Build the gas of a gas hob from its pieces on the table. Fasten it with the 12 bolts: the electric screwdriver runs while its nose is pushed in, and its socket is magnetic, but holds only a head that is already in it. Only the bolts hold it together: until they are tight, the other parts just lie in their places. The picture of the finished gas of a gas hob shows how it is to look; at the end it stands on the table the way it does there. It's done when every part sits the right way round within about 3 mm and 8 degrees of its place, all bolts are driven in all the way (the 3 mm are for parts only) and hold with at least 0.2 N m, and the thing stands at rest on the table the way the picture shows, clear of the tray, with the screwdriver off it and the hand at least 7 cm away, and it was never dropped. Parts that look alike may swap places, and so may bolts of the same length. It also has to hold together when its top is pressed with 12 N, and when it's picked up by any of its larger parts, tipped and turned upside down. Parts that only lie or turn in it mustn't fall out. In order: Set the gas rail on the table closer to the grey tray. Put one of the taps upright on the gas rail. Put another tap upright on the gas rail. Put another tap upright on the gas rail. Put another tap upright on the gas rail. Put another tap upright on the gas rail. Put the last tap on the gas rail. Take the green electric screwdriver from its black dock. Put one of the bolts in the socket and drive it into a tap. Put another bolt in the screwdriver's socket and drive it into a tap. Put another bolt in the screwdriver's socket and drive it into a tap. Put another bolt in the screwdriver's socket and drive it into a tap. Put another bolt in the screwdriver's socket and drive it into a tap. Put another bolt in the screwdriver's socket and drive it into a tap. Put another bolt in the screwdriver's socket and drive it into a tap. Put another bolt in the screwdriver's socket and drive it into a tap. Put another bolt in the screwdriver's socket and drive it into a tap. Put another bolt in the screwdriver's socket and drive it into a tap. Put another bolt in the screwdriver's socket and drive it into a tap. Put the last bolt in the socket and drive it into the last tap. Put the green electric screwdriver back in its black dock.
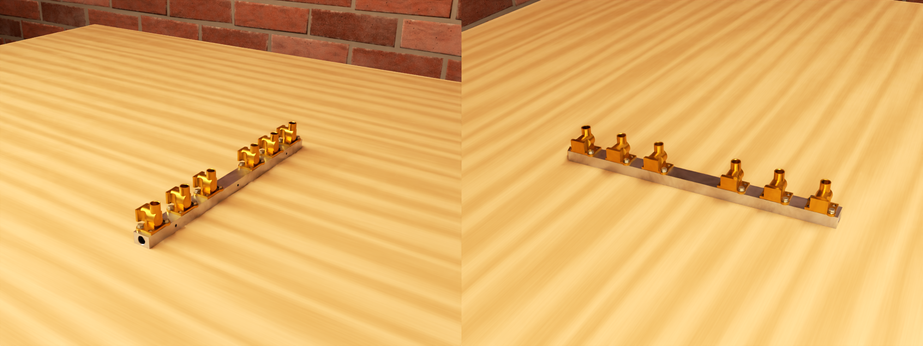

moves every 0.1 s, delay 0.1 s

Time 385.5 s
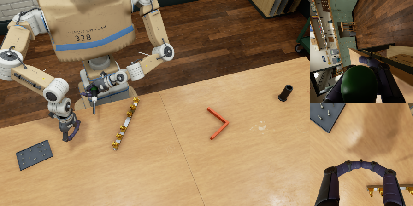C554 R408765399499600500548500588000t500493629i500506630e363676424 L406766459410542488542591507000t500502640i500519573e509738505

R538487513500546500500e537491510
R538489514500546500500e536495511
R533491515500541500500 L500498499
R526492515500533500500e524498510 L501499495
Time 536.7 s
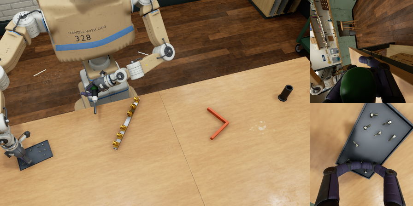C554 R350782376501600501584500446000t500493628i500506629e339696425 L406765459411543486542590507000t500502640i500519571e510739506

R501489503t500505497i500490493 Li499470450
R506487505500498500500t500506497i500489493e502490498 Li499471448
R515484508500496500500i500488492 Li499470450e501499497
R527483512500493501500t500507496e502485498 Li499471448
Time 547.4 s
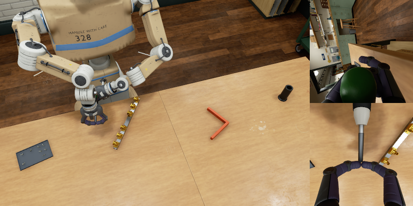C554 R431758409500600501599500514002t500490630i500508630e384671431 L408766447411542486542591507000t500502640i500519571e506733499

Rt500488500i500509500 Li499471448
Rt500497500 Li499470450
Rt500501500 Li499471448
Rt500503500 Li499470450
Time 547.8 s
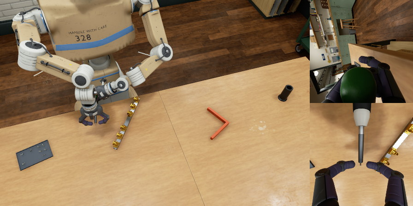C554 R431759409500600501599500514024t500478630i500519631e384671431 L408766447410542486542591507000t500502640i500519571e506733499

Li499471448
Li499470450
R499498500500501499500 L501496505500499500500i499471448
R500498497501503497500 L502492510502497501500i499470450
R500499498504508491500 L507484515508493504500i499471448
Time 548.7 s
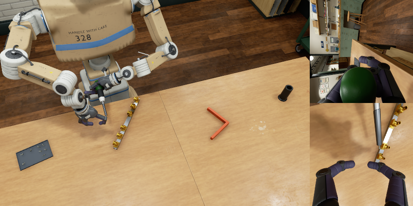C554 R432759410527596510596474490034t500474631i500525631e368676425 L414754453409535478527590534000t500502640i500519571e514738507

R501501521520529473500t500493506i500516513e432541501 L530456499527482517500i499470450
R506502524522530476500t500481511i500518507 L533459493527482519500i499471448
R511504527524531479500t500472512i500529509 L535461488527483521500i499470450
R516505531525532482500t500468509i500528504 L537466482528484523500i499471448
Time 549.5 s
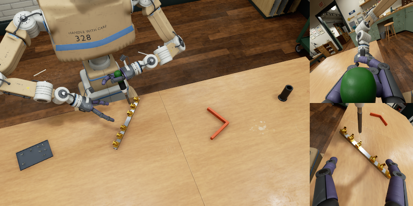C554 R444762431582558504526470408126t500428647i500572647e332708430 L443727441412509453458530586000t500502640i500519570e525740520

R534508539519533489500 L528505481518492518500i499470450
R531510535516530491500 L518509489511495511500i499471448
R525511529513526492500e530552530 L508509495505497505500i499470450e500502504
R516511520508518495500 L502506499i499471448
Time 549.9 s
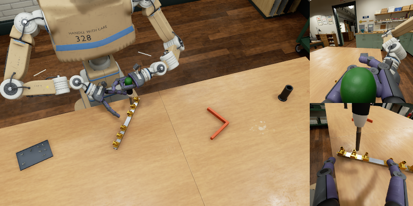C554 R457766444585548480481494402126t500425646i500574646e340729437 L453729434416501446446499584000t500502640i500519570e524743524

R507510511504510498500 Li499470450
R502506505 Li499471448
L499498501501500499500i499470450
R500500502 L499498501i499471448
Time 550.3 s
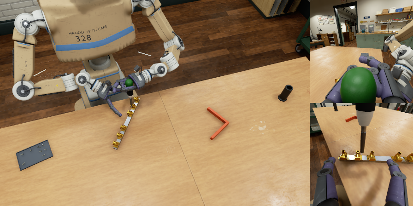C554 R460770447584547472469500405126t500425646i500574646e346739445 L453730434416500446446499584000t500502640i500519570e525743524

Li499470450
Li499471448
Li499470450
Li499471448
Li499470450
Li499471448
Li499470450
Li499471448
Li499470450
Li499471448
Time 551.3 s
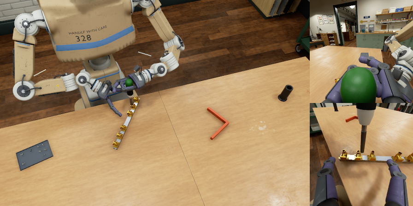C554 R460770448584547472468500405126t500425646i500574646e347739445 L453730434416501446446498584000t500502640i500519570e525743524

Li499470450
Li499471448
Li499470450
Li499471448
Li499470450
Li499471448
Li499470450
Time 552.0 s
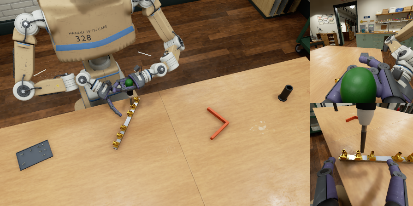C554 R460770448584547472468500405126t500425646i500574646e347739445 L453730434416501446446498584000t500502640i500519570e525743524

Li499471448
Li499470450
Li499471448
Li499470450
L499501501i499471448
L499503500i499470450
L499506500i499471448
L499508501i499470450
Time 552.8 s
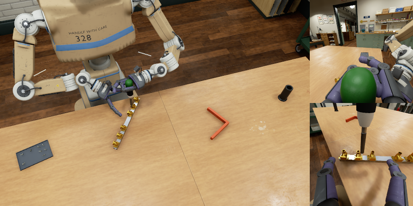C554 R460770448584547472468500405126t500425646i500574646e347739445 L453731434416501446446498584000t500502640i500519570e524743524

L499508502i499471448
L499506502i499470450
L499504502i499471448
Li499470450
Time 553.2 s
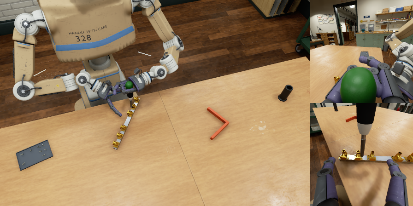C554 R460770448584547472468500405126t500425646i500574646e347739445 L453735434416501446446498584000t500502640i500519570e524744525

Li499471448
Li499470450
Li499471448
Li499470450
Li499471448
L500499501i499470450
Li499471448
Li499470450
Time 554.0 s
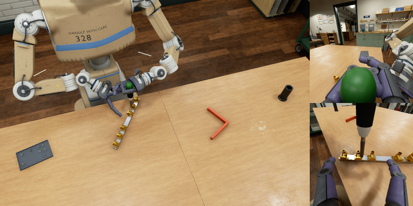C554 R460770448584547472468500405126t500425646i500574646e347739445 L453736434416501446446498584000t500502640i500519570e524744526

L499498501i499471448
Li499470450
Li499471448
Li499470450
Li499471448
Li499470450
Li499471449
Li499470450
Li499471449
Li499470450
Li499471449
Li499470450
Li499471449
Li499470450
Li499471449
Li499470450
Li499471449
Li499470450
Li499471449
Li499470450
L499499501i499471449
L499500501i499470450
L499501502i499471449
L499501501i499470450
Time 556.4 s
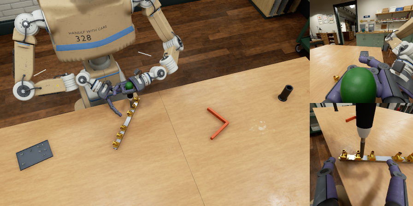C554 R460770448584547472468500405126t500425646i500574646e347739445 L453736434416501446446498584000t500502640i500519570e523744526

L499501501i499471449
L499501501i499470450
L500500501i499471449
Li499470450
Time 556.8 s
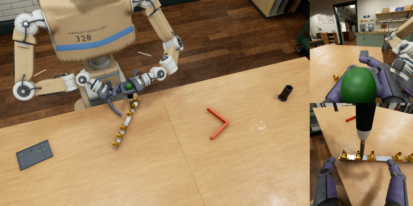C554 R460770448584547472468500405126t500425646i500574646e347739445 L453737434416501446446498584000t500502640i500519570e523745526

Li499471449
L499498501501500500500i499470450
Li499471449
Li499470450
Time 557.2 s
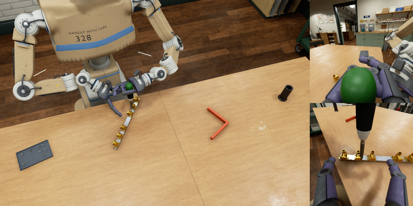C554 R460770448584547472468500405126t500425646i500574646e347739445 L453737434416501446446498584000t500502640i500519570e523745526

Li499471449
Li499470450
L500500501i499471449
Li499470450
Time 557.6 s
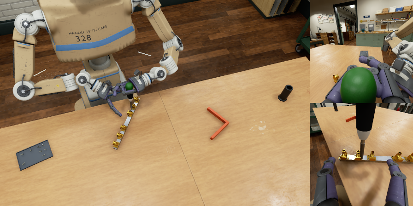C554 R460770448584547472468500405126t500425646i500574646e347739445 L453737434416501446446498584000t500502640i500519570e523745526

L499501501i499471449
L499502501i499470450
L499503501i499471449
L500504501i499470450
L500504501i499471449
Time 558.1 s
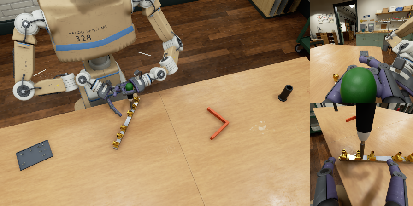C554 R460770448584547472468500405126t500425646i500574646e347739445 L453738434416501446446498584000t500502640i500519570e523745526

Li499470450
L499503501i499471449
Li499470450
L499503502i499471449
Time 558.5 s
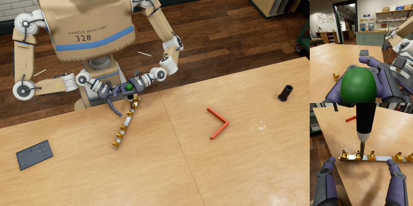C554 R460770448584547472468500405126t500425646i500574646e347739445 L453739434416502446446498584000t500502640i500519570e523744526

Li499470450
L500503502i499471449
Li499470450
Li499471449
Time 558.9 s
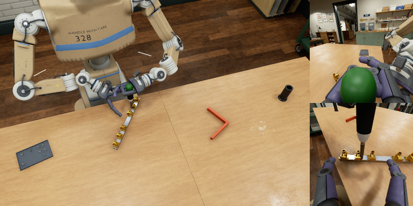C554 R460770448584547472469500405126t500425646i500574646e347739445 L453739434416502446446498584000t500502640i500519570e523745526

Li499470450
Li499471449
Li499470450
L500503502i499471449
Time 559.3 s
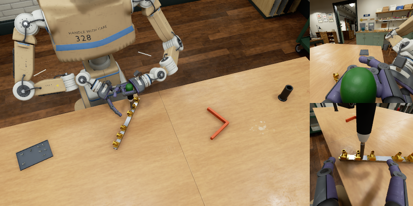C554 R460770448584547472468500405126t500425646i500574646e347739445 L453739434416502446446498584000t500502640i500519570e523745526

Li499470450
Li499471449
L499503501i499470450
Li499471449
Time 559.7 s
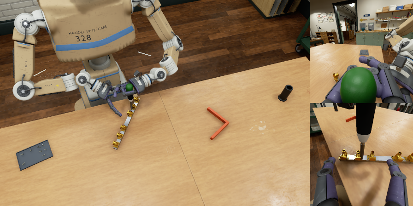C554 R460770448584547472468500405126t500425646i500574646e347739445 L453739434416502446446498584000t500502640i500519570e523745526

Li499470450
Li499471449
L500503502i499470450
Li499471449
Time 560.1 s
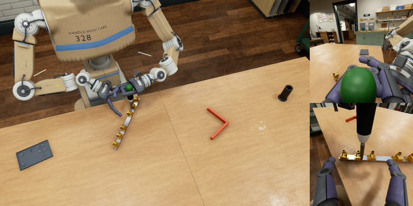C554 R460770448584547472468500405126t500425646i500574646e347739445 L453740434416502446446498584000t500502640i500519570e523745526

Li499470450
Li499471449
L500503502i499470450
Li499471449
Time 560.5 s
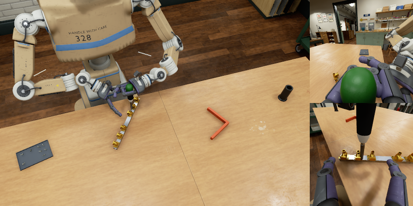C554 R460770448584547472468500405126t500425646i500574646e347739445 L453740434416502446446498584000t500502640i500519570e523745526

Li499470450
Li499471449
Li499470450
Li499471449
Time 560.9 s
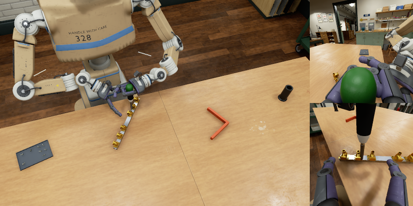C554 R460770448584547472468500405126t500425646i500574646e347739445 L453740434416502446446498584000t500502640i500519570e523745526

Li499470450
Li499471449
Li499470450
Li499471449
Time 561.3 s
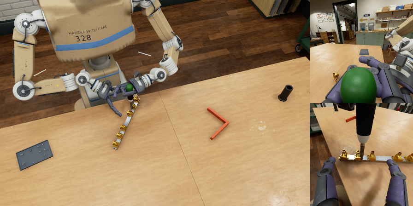C554 R460770448584547472468500405126t500425646i500574646e347739445 L453740434416502446446498584000t500502640i500519570e523745526

Li499470450
Li499471449
Li499470450
Li499471449
